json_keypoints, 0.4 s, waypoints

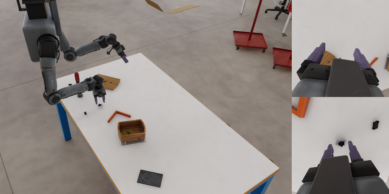R 321 -90 824, 0 1 -100, -99 -14 0, 50. L 579 165 1034, 49 -8 -87, -2 -100 8, 94. Base. Camera 229 -1791 2277, 20 74 -64, 97 -24 3
{"right": {"points": [321.4, -91.2, 943.6, 355.6, -84.7, 823.6, 286.2, -94.9, 823.7]}, "left": {"points": [520.1, 173.9, 1137.8, 577.9, 107.8, 1038.2, 580.2, 221.4, 1029.2]}, "base": [0.0, 0.0, 0.000]}

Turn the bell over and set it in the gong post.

{"right": {"points": [318.2, -90.0, 943.9, 352.8, -86.5, 823.8, 282.7, -90.5, 824.0]}, "base": [0.2, -0.2, 0.000]}
